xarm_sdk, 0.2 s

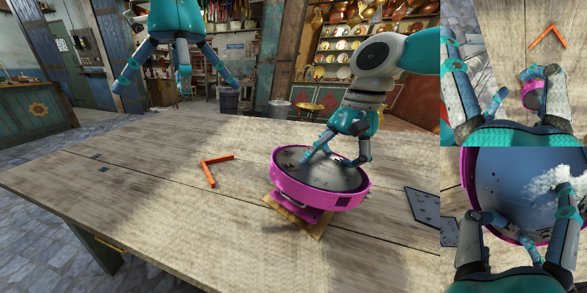R 550 -77 122, -3 2 -100, 81 58 -1, 30, tips 0 -22 111, 83 0 118, 0 21 110, -81 0 119. L 368 216 280, 0 0 -100, 70 71 0, 29, tips 0 21 111, 96 0 109, 0 -21 111, -96 0 109. Base. Head 26 28. Camera 158 40 321, 79 39 -48, 45 -90 0
right.set_servo_cartesian([549.8, -76.5, 122.4, -179.4, -1.8, 125.5])
right.set_gripper_position(200)
right.move_thumb(0.0, -22.5, 110.7)
right.move_index(83.2, 0.0, 117.6)
right.move_middle(0.0, 20.6, 109.6)
right.move_ring(-80.9, 0.0, 119.0)
left.set_servo_cartesian([368.5, 215.7, 279.7, 180.0, -0.2, 135.3])
left.set_gripper_position(196)
left.move_thumb(0.0, 21.2, 110.9)
left.move_index(96.1, 0.0, 108.5)
left.move_middle(0.0, -21.3, 110.9)
left.move_ring(-96.2, 0.0, 108.6)
base.move(0.0, 0.0, 0.0)
head.move(26.5, 28.5)

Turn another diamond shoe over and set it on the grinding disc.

right.set_servo_cartesian([548.8, -77.6, 117.4, -179.2, -0.8, 125.3])
right.set_gripper_position(197)
right.move_thumb(0.0, -21.4, 110.7)
right.move_index(78.1, 0.0, 120.5)
right.move_middle(0.0, 20.1, 109.4)
right.move_ring(-81.0, 0.0, 119.0)
left.set_servo_cartesian([368.9, 215.9, 279.4, 180.0, -0.3, 135.3])
left.set_gripper_position(194)
left.move_thumb(0.0, 20.6, 110.8)
left.move_index(96.4, 0.0, 108.3)
left.move_middle(0.0, -21.4, 110.8)
left.move_ring(-95.7, 0.0, 108.3)
